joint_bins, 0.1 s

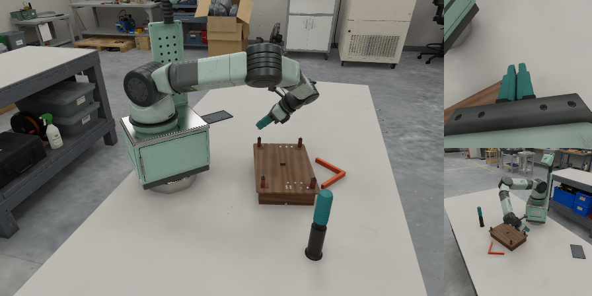R joints -40 74 57 89 -25 76 60, 31 382 144, -53 -47 -71, -65 76 -1, 6. Camera 920 -245 697, -76 39 -52, 46 89 -2

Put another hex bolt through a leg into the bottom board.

137 118 124 137 122 113 137 0
